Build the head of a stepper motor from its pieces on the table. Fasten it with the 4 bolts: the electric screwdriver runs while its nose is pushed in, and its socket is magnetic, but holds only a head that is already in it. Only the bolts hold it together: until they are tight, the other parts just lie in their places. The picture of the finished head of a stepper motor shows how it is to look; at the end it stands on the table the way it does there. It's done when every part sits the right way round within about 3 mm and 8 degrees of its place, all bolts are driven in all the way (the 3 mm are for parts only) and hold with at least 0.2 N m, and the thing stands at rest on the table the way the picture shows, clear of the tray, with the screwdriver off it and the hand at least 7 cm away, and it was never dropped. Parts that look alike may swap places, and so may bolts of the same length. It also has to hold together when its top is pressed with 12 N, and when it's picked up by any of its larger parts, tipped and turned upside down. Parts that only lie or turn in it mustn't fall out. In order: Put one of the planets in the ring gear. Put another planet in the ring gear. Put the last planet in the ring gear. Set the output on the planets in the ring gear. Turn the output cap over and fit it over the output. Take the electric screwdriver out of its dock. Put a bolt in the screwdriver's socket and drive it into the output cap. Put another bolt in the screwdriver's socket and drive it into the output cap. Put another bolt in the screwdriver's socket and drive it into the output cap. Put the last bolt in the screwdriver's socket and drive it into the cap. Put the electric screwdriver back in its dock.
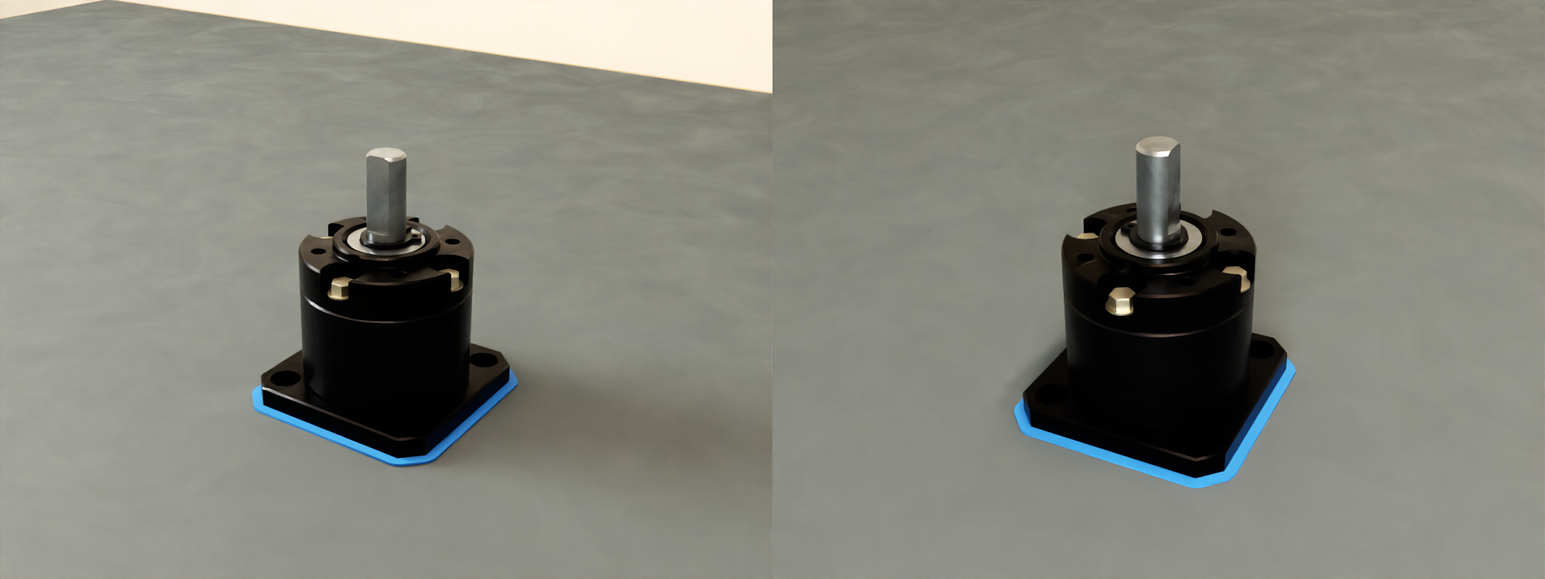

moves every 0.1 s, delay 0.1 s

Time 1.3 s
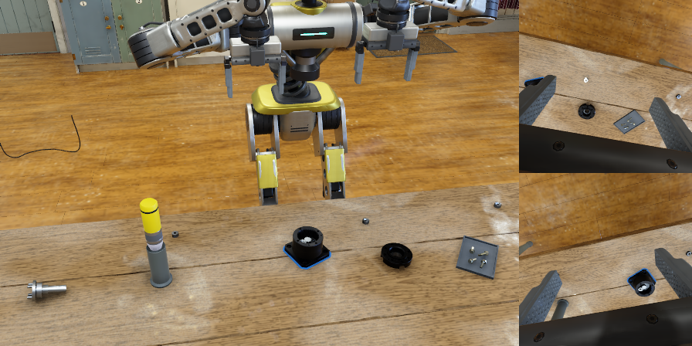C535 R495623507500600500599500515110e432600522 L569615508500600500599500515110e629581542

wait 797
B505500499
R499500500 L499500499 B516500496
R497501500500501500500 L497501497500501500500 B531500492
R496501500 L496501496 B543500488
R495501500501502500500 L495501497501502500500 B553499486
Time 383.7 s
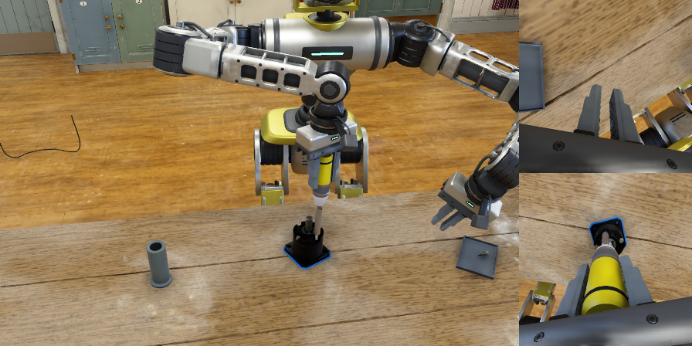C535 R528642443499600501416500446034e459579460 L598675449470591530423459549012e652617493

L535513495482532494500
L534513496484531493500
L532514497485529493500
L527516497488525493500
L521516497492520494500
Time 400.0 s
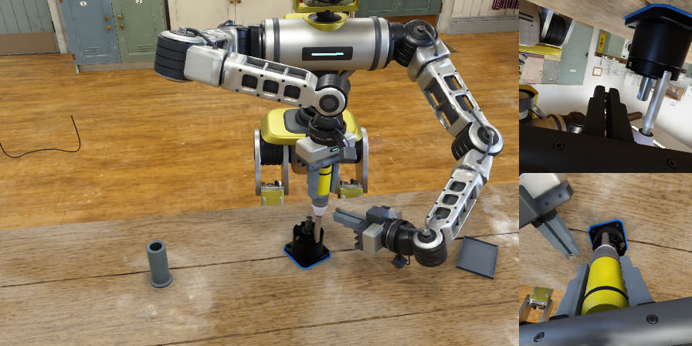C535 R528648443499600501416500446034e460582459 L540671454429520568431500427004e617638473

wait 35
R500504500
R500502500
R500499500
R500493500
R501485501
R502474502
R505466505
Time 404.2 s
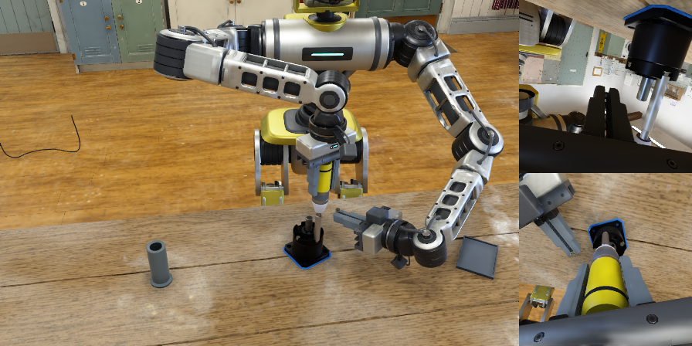C535 R528645443499600501416500446034e460580460 L540671454429519568431500427004e617638473

R509461507
R515463512
R522471517
R527483520
R529496522e524490499
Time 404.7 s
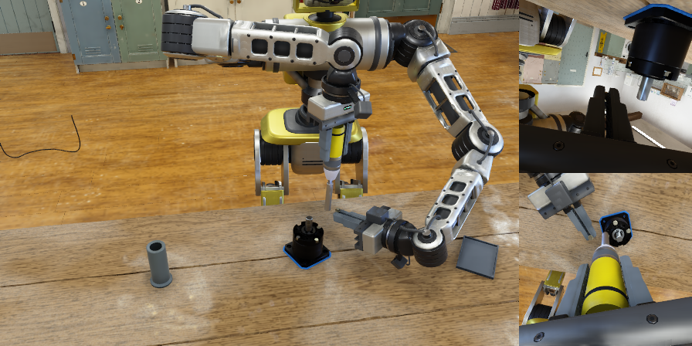C535 R535627448499600501416500446034e465572462 L540671454429520568431500427004e617638473

R527504520
R521508516
R514509511
R507507505
R502504501
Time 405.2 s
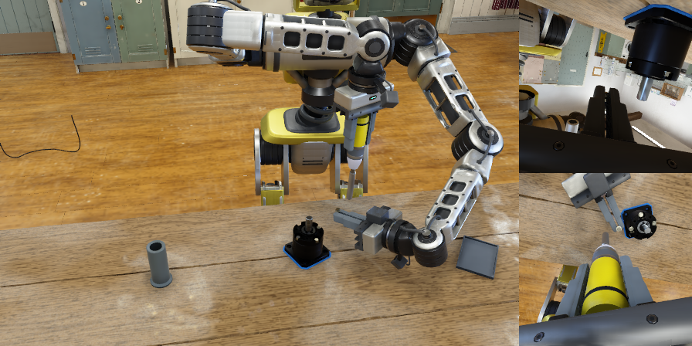C535 R547629457499600501416500446034e476570461 L540671454429519568431500427004e617638473

R500501500
hold
hold
R500499500
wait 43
R500499500500499500500
R500499500500496500500 L503499502501500500500
R500499500500493500500 L507499505
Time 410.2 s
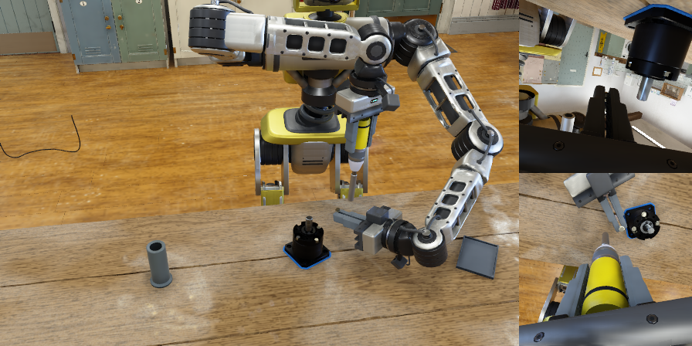C535 R547630458499600501416500446034e476570461 L540671454429520568431500427004e617638473

R500499500500494500500 L512498508501500501500
L515497510501500501500
L514496509501500501500
L511497507
L506499504501500500500
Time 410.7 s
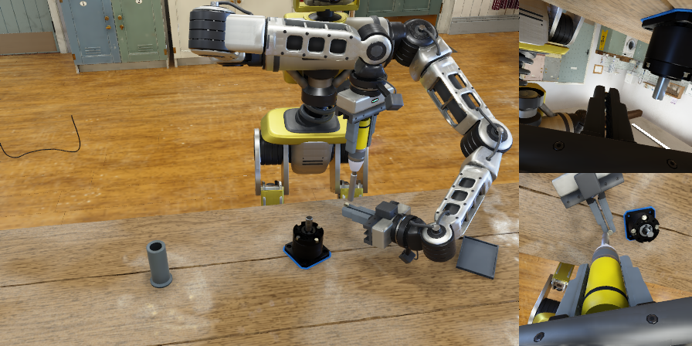C535 R547630458499600501420500440034e476571460 L546670458428518568431501427004e624638477

L502499502
hold
L500500500
hold
hold
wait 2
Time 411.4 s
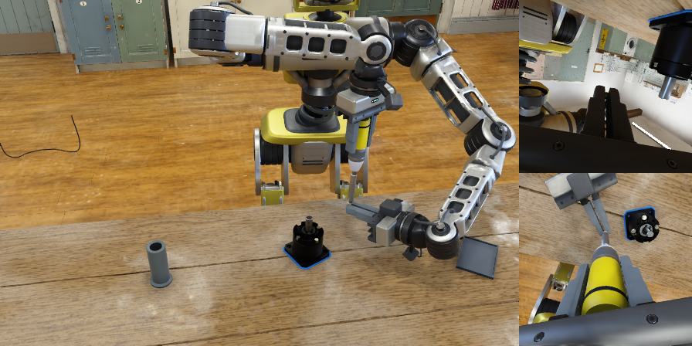C535 R547630458499600501420500440034e476571460 L547670459428517568431501427004e625638478

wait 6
L500499500
L500498500
L500497500
hold
L500499499
L500499500
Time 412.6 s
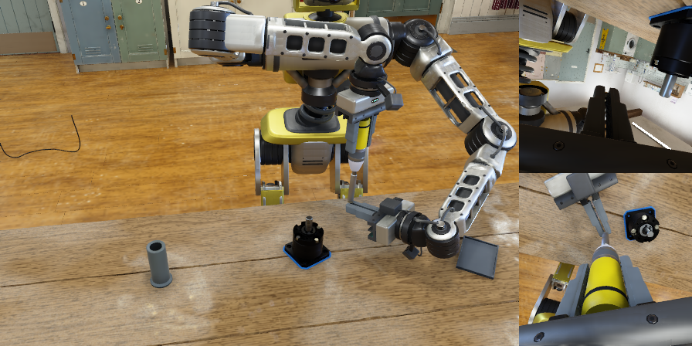C535 R547630458499600501420500440034e476571460 L547669459428517568431501427004e625637478

L500499501
L500499501
L499499500
L500498500
hold
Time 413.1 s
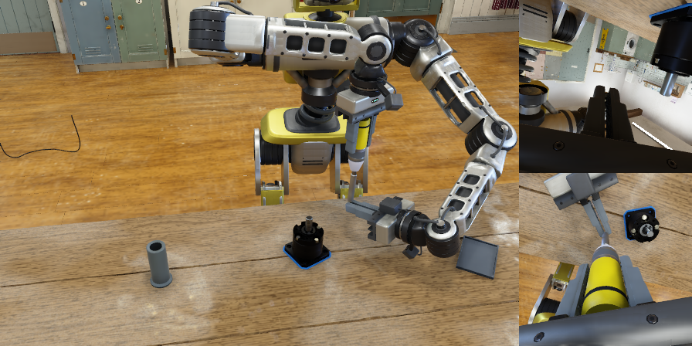C535 R547630458499600501420500440034e476571460 L547668459428517568431501427004e626637478

hold
L500500500
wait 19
L500501500500500500514
L500501500500500500508
hold
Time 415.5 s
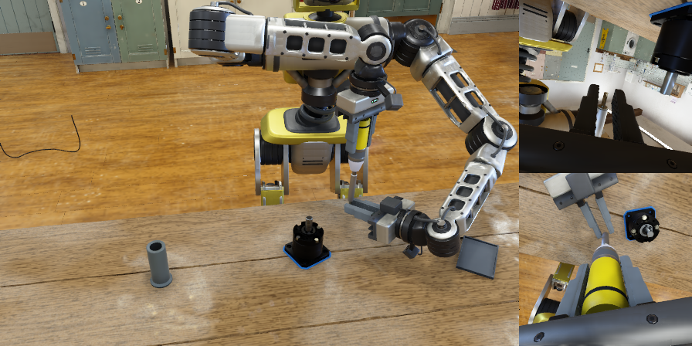C535 R547630458499600501420500440034e476571460 L547668459428517568431501427018e626637478

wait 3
L500499500
L502499498
R499499500 L504499496
R494499500 L506499493499500499500
R487499499 L507498489498500498500
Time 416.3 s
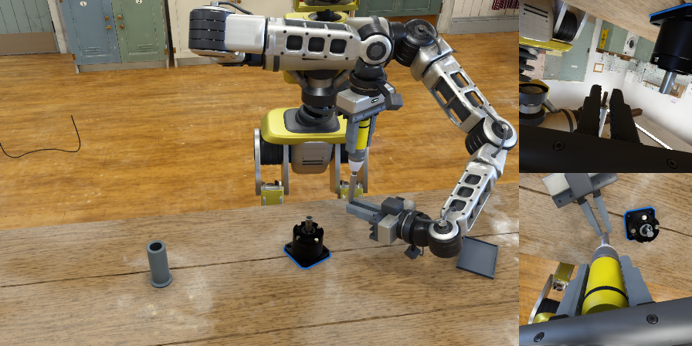C535 R547630458499600501420500440034e476571460 L548668458428517568431501427012e626637477

R478500498 L508495484496500496500
R469502497 L507493480493500492500
R461505497 L504491476489500488500
R459508497500499500500 L501489472486500485500
R463511497 L500488468483500483500
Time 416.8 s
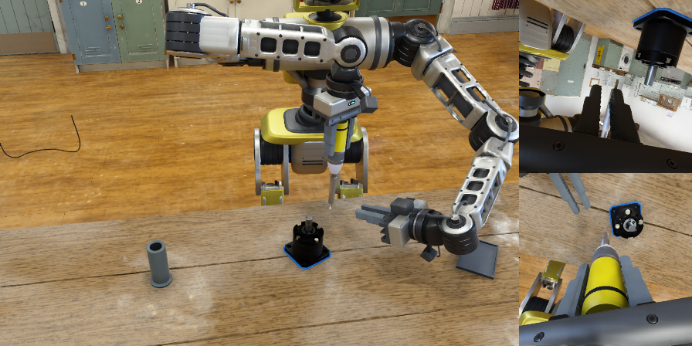C535 R534632456500600501420500440034e463572462 L552665449431532565432502427012e625630473

R471513498 L500488466482500482500
R480515499e482506506 L499489465482500482500
R488515499 L498490467484500483500
R495512499 L499493471486500485500
R499508500 L500495478489500488500
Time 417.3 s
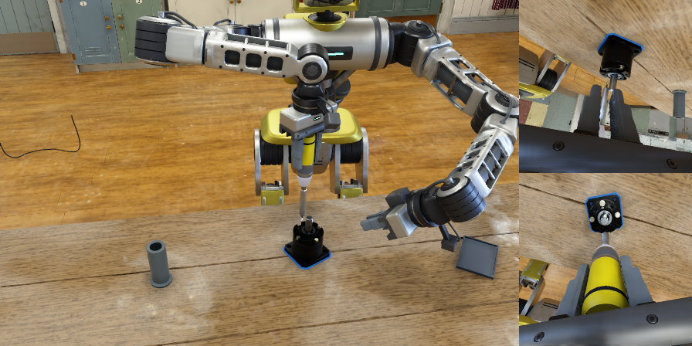C535 R520639455500600501421500439034e450577465 L551659431448570549432501427012e618615465

R501505501 L500497485493500492500
R501502500 L500498492496500496500
L500499497
hold
R500499500 L500500500
